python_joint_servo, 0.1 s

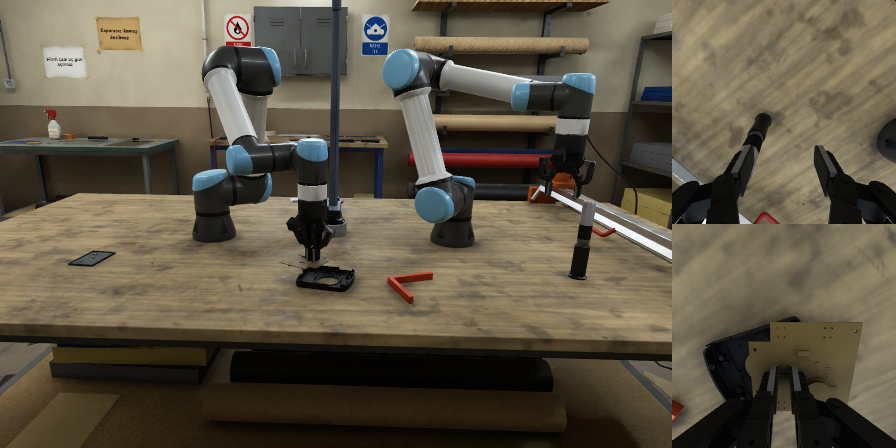R joints 31 17 112 128 91 -119, 445 -35 847, -1 0 -100, -50 -87 1, 12. L joints -56 -19 120 101 90 -94, 366 633 1011, 0 0 -100, -62 -79 0, 60. Camera 1589 66 1260, -96 -3 -28, -4 100 1
right.servo_j([0.540, 0.291, 1.947, 2.232, 1.582, -2.078])
right.gripper.move(0.012)
left.servo_j([-0.978, -0.332, 2.094, 1.763, 1.565, -1.645])
left.gripper.move(0.060)

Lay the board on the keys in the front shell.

right.servo_j([0.607, 0.351, 1.868, 2.217, 1.576, -2.229])
right.gripper.move(0.008)
left.servo_j([-1.046, -0.261, 2.011, 1.746, 1.572, -1.635])
